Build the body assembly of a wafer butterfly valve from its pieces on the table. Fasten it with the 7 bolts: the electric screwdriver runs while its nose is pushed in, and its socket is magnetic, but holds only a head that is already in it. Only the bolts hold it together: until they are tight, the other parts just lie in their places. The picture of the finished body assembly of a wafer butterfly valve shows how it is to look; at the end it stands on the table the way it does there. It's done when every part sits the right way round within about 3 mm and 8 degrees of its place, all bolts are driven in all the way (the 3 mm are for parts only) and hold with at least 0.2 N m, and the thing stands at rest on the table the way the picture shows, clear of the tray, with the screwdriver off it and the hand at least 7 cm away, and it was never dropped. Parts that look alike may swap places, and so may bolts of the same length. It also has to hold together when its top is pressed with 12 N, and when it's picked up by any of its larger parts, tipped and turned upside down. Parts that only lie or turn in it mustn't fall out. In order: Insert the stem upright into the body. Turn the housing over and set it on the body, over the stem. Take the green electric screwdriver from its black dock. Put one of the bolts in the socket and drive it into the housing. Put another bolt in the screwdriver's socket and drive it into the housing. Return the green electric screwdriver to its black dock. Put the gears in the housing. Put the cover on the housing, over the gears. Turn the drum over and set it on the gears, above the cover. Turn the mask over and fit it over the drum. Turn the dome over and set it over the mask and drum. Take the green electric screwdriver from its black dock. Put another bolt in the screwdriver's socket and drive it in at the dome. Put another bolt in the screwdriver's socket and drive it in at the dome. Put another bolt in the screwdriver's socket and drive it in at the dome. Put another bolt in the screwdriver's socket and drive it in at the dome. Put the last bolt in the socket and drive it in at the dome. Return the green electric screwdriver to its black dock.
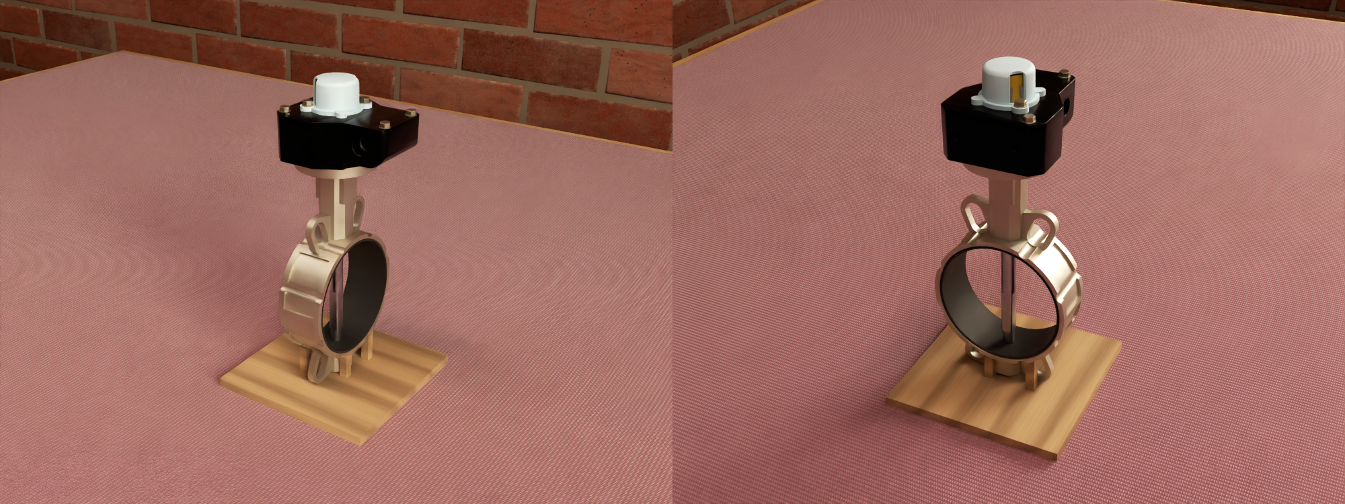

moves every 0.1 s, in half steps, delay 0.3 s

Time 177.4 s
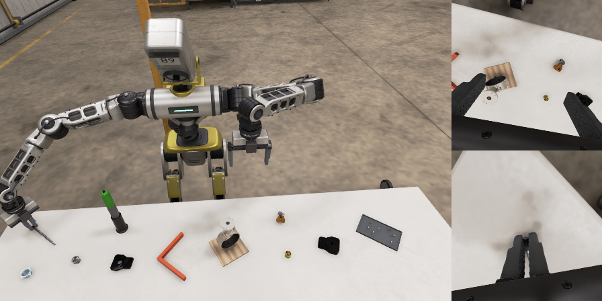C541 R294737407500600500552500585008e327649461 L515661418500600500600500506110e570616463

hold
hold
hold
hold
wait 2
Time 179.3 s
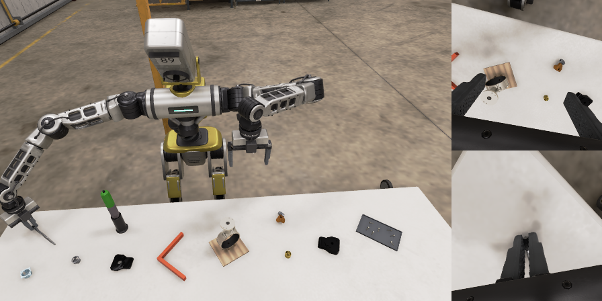C541 R294737407500600500552500585008e327649461 L515661418500600500600500506110e570616463

hold
hold
hold
hold
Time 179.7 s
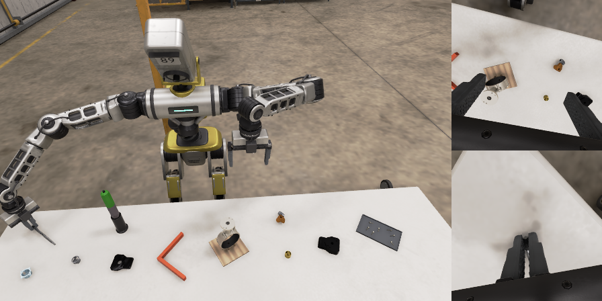C541 R294737407500600500552500585007e327649461 L515661418500600500600500506110e570616463

hold
hold
hold
hold
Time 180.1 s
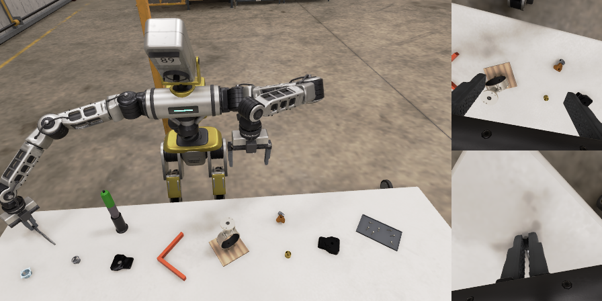C541 R294737407500600500552500585007e327649461 L515661418500600500600500506110e570616463

hold
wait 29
R500496500
R500482500
R503466500500498500500
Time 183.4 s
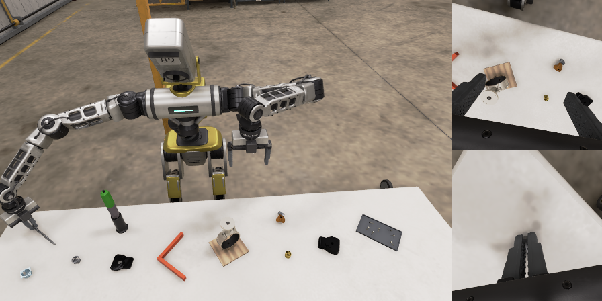C541 R294737407500600500552500585006e327649461 L515661418500600500600500506110e570616463

R512454503501490494500
R525450507501480492500
R538450511502468486500
R549454516501456482500
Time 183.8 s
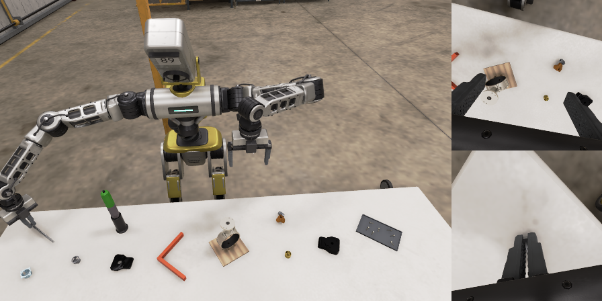C541 R295730408501600501550499587006e326646465 L515661418500600500600500506110e570616463

R559456519499448478500
R565458521499444476500
R568460522498442474500
R568460522494442472500
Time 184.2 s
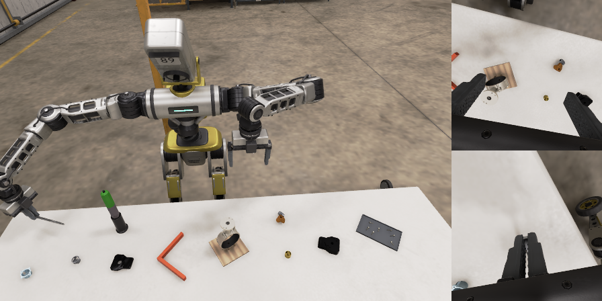C541 R303721410510599503525495597006e324644471 L515661418500600500600500506110e570616463

R567458523491444472500
R565458521489446471500
R567458520486446471500
R567458523483446470500
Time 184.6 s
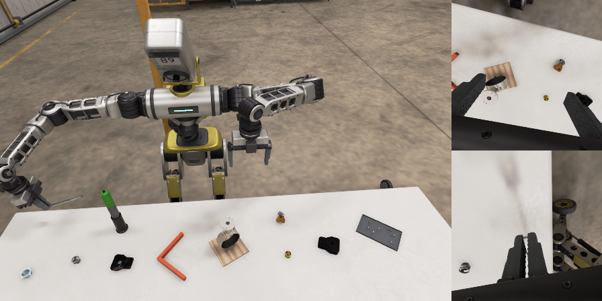C541 R318712415526596508480497598006e323643477 L515661418500600500600500506110e570616463

R567458523483448470500
R567460523480448470500
R567458520477450469500
R567456523476452468500e500510517
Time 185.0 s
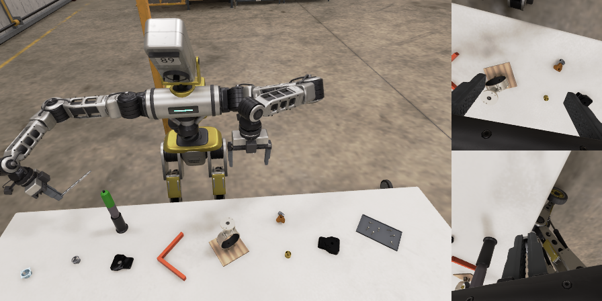C541 R333703420542590512444516581006e323643483 L515661418500600500600500506110e570616463

R567456523475452466500
R565456521472454466500
R565456521469456465500
R565456521467458465500
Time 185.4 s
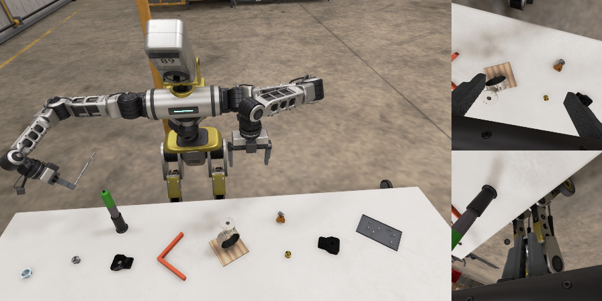C541 R347694425557581516425543550006e322644487 L515661418500600500600500506110e570616463

R565456521465460466500
R564458520465462466500e501510512
R563458518464464465500 Le502494499
R563456511463466463500e500506500
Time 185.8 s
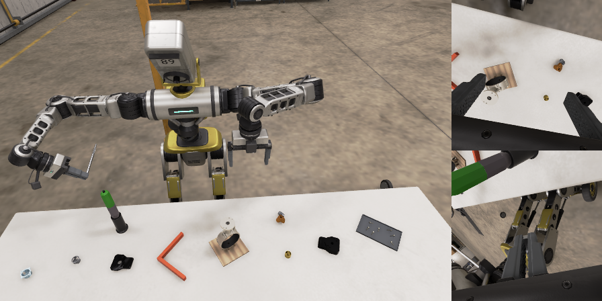C541 R364683430571567520431572505006e322645491 L514661418500600500600500506110e570617463

R558460497458468464500 Le501496502
R553462481458470464500e500504470
R551464465457472462500
R549470451455474463500
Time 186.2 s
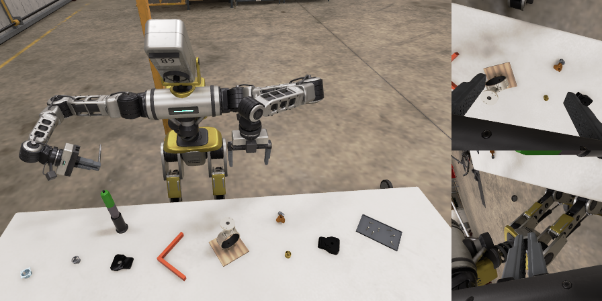C541 R376675433581555523452583471006e323645492 L515662418500600500600500506110e570617463

R545468447455478463500e505480436
R544468445454480462500
R544470445451484461500e511480437
R544472445453486463500
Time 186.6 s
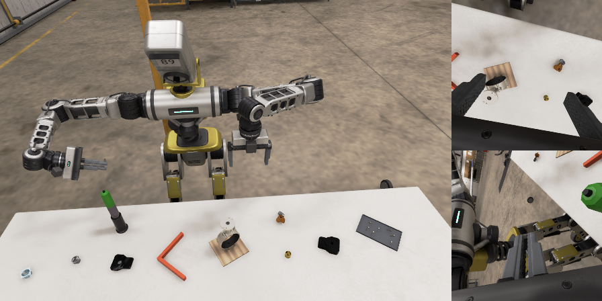C541 R387668424589539525485576436006e323644482 L514661418500600500600500506110e570617463

R544470445450488463500
R546470444450490463500e522492436
R543470448453492463500 Le500506500
R539472451456496468500e525498447
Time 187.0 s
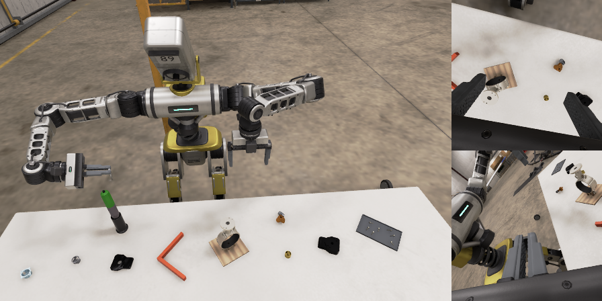C541 R399660410594519527516543411006e326640464 L514661418500600500600500506110e570615463

R532476459464498472500
R525480469472500479500
R512494483486500488500
R504496495495500496500
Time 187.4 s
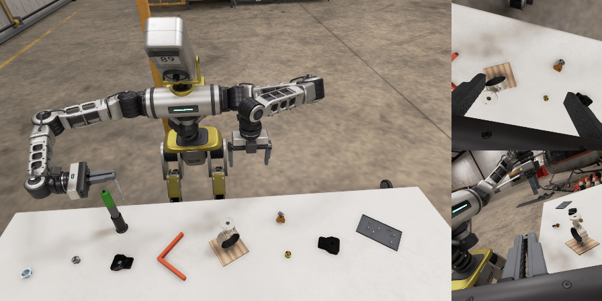C541 R406654401596505528527511404006e330640454 L515661418500600500600500506110e570616463

hold
hold
hold
hold
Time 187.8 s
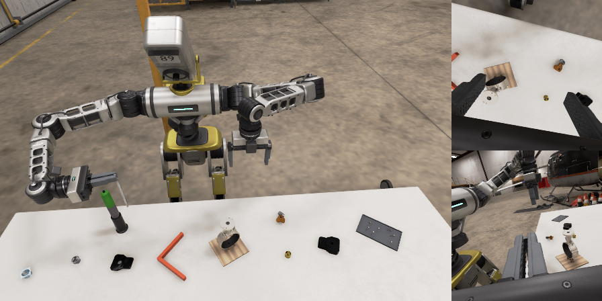C541 R409653398596501528528499404006e333640450 L515661418500600500600500506110e570615463

B500500501
R502500499 L502500503 B500500505
R509500496500498500500 L508500507500498500500 B500500512
R518500494500496500500 L514500509500496500500 B500500520
R522500493500494500500 L518500511500494500500 B500500526
R522500493500494500500 L517500512500494500500 B500500532
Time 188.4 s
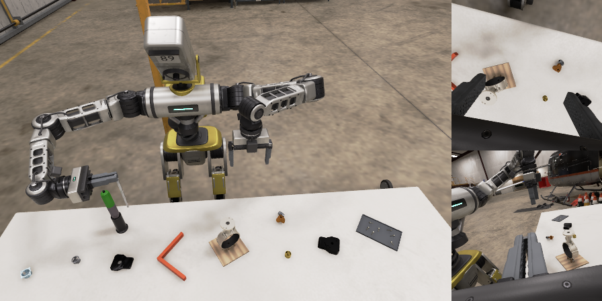C541 R410653397596501529529499404006e333640449 L516661419500600500600500508110e571615464

R522500493500494500500 L515500514500494500500 B500500538
R522500493500494500500 L515500516500494500500 B500500545
R522500496500494500500 L515500516500494500500 B500500550
R522498499500496500500 L514500515500494500500 B500500555
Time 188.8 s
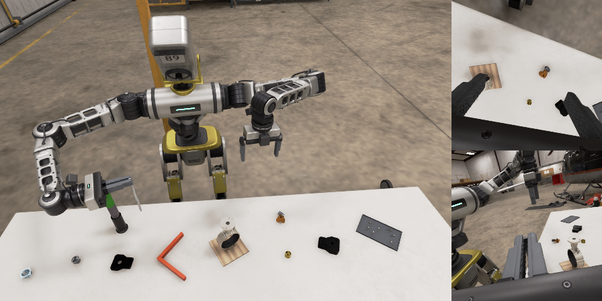C541 R424653393591501541541499409006e341641436 L526661427500600500598500520110e575617477

R519498499500496500500 L511500514500496500500 B500500560
R519500499500496500500 L511500514500496500500 B500500565
R520500500500496500500 L511500514500496500500 B500500569
R517500502500496500500 L508500514500496500500 B500500573
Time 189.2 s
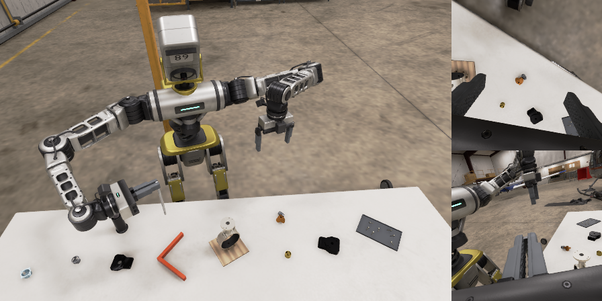C541 R447653390581501558558499419006e357641416 L540661444500600500592500540110e579619500

R514500502 L504500512500496500500 B500500576
R512500503500498500500 L503500510500496500500 B500500578
R510500503500498500500 L502500509 B500500580
R507500502500498500500 L502500509500498500500 B500500582
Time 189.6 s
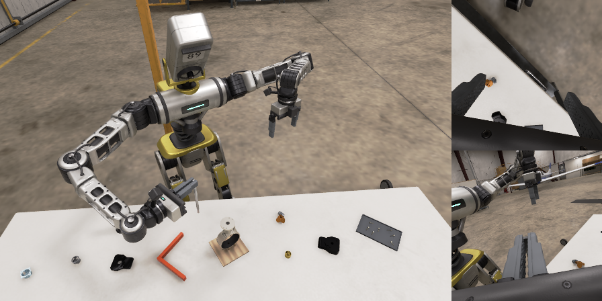C541 R475653392564501577577499436006e381641397 L552661468500600499579501561110e577621530

R507500502500498500500 L500498507 B500500583
R505500504 L501498504 B500500583
L500500503 B500500583
B500500583
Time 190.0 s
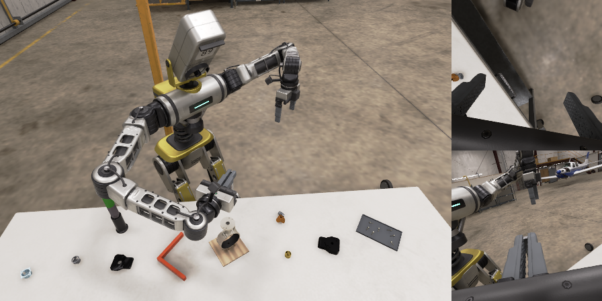C541 R508653404539501592592499461006e420641380 L558661499500600499557501582110e562622570

L500500500 B500500581
R499498498 L500500497 B500500579
R496498495 L501500494 B500500577
R495500494500502500500 L502500493 B500500574
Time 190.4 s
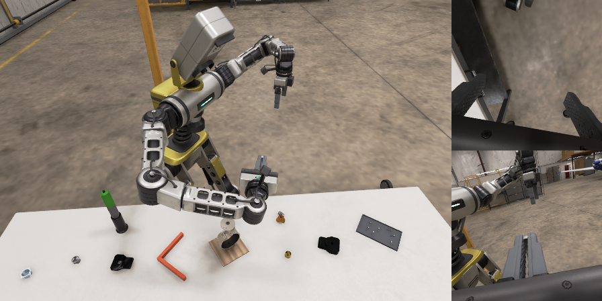C541 R529653419517501599599499483006e445641376 L556661523500600499538501593110e547623590

R492500493500504500500 L504500492501502502500 B500500571
R491500492 L503500490501504502500 B500500567
R493500488500504500500 L504500489 B500500562
R493500488 L506500488500504500500 B500500557
